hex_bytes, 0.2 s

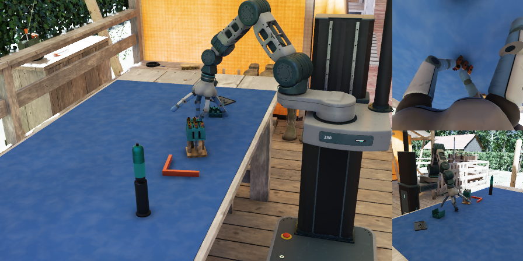R -8 765 1932, -23 97 -7, 31 0 -95, 19, tips 0 -19 158, 124 0 138, 0 19 157, -124 0 138. Base. Camera 823, -1 40 92, 100 3 0

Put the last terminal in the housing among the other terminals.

7FA7F982E800800800E10800800800800800800800800800800800800800800800
